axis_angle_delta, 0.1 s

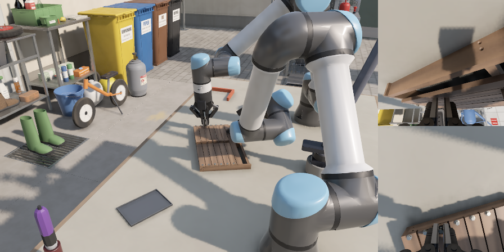R 489 -142 814, -6 -10 -99, -98 -18 7, 6. L 360 -110 811, 71 -20 -68, 26 97 -1, 8. Camera 72 1046 1454, 34 -82 -47, -93 -38 -2

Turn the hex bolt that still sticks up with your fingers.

right position: 0.0 -0.1 -0.3; rotation: -0.96 0.29 0.03 0.2; gripper: 0.0
left position: -0.1 0.1 -1.6; rotation: 0.45 0.88 -0.14 1.8; gripper: 0.8
